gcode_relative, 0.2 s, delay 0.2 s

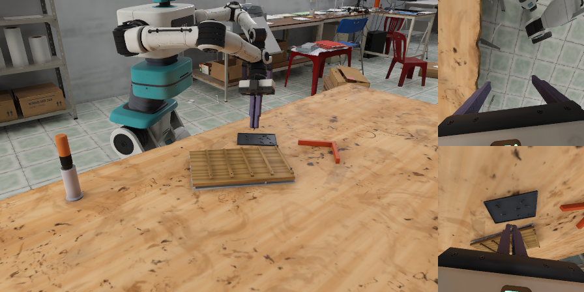R 477 -130 69, 11 -54 -84, 99 -4 15, 6. L 376 300 62, 0 0 -100, -97 23 0, 116. Base. Camera 751 -1279 580, -30 84 -45, 94 34 0

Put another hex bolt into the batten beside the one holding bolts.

T1 G91 G1 X17.8 Y-39.3 Z5.1 A10.1 B-7.8 C-7.0 S0.0
